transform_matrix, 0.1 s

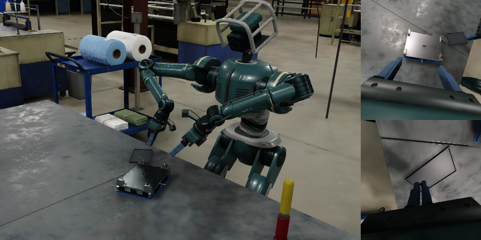R 339 -303 59, 26 -24 -94, 93 34 17, 6. L 518 60 209, 24 -62 -74, -94 -35 0, 90. Base. Camera 1496 991 816, -68 -65 -34, -70 72 3
right matrix: -0.274 0.925 0.262 0.339 0.911 0.337 -0.237 -0.303 -0.308 0.174 -0.935 0.059; gripper: 0.006
left matrix: 0.263 -0.936 0.236 0.518 -0.696 -0.353 -0.625 0.060 0.668 0.000 -0.744 0.209; gripper: 0.090
base: 0.000 0.000 0.000

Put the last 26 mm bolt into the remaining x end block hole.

right matrix: -0.036 0.936 0.351 0.349 0.957 0.134 -0.258 -0.281 -0.289 0.326 -0.900 0.075; gripper: 0.000
left matrix: 0.263 -0.936 0.236 0.518 -0.696 -0.353 -0.625 0.060 0.668 0.000 -0.744 0.208
